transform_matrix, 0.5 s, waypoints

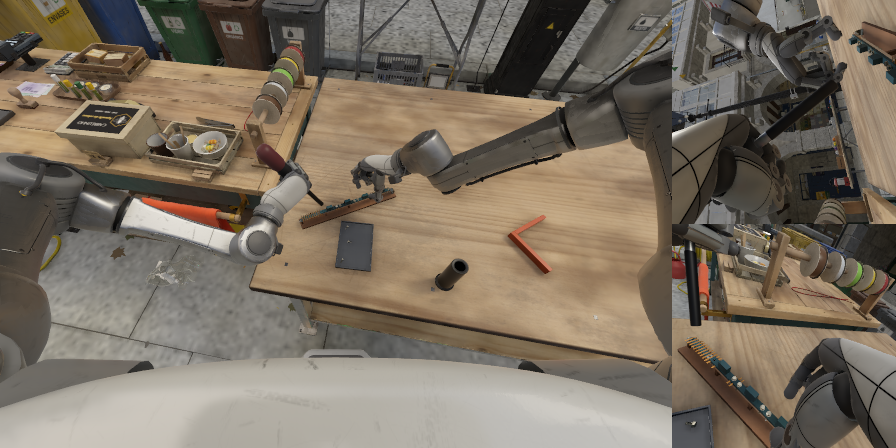R 608 -82 69, -14 17 -97, 76 65 1, 20, tips 16 25 122, 17 76 123, 7 47 80, -11 44 71. L 600 117 175, 94 25 -22, -32 87 -38, 0, tips 23 -68 112, 22 -45 68, 6 -43 69, -11 -41 63. Base. Head 0 58. Camera 125 -1 679, 53 0 -85, 0 -100 0
right matrix: -0.638 0.757 -0.141 0.608 0.737 0.653 0.173 -0.082 0.223 0.007 -0.975 0.069; gripper: 0.020; thumb: 0.016 0.025 0.122; index: 0.017 0.076 0.123; middle: 0.007 0.047 0.080; ring: -0.011 0.044 0.071
left matrix: -0.094 -0.315 0.944 0.600 -0.424 0.871 0.249 0.117 -0.901 -0.377 -0.216 0.175; gripper: 0.000; thumb: 0.023 -0.068 0.112; index: 0.022 -0.045 0.068; middle: 0.006 -0.043 0.069; ring: -0.011 -0.041 0.063
base: 0.000 0.000 0.000
head: 0.000 1.013

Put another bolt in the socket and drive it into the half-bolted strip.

right matrix: -0.970 0.190 -0.149 0.570 0.187 0.982 0.035 -0.062 0.153 0.006 -0.988 0.073; gripper: 0.003; thumb: 0.018 0.039 0.120; index: 0.019 0.063 0.121; middle: 0.007 0.047 0.077; ring: -0.011 0.044 0.068
left matrix: -0.608 -0.359 0.708 0.580 -0.573 0.816 -0.077 0.163 -0.550 -0.453 -0.702 0.133; thumb: 0.024 -0.071 0.111; index: 0.022 -0.046 0.067; middle: 0.005 -0.050 0.065; ring: -0.011 -0.042 0.061
